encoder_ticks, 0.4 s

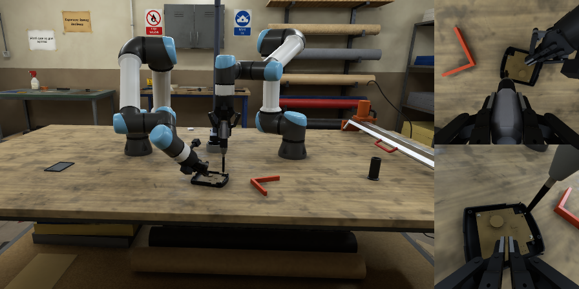R joints 14 30 103 102 53 29, 466 -26 815, -54 49 -68, 50 84 21, 5. L joints 30 4 106 110 90 30, 422 53 976, 1 0 -100, 0 -100 0, 31. Camera 1589 66 1260, -96 -3 -28, -4 100 1
2213,2386,3216,3211,2650,2383,5,2394,2088,3256,3303,3075,2392,31

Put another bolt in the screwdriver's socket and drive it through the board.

2213,2385,3217,3212,2650,2383,7,2394,2084,3269,3312,3075,2392,22
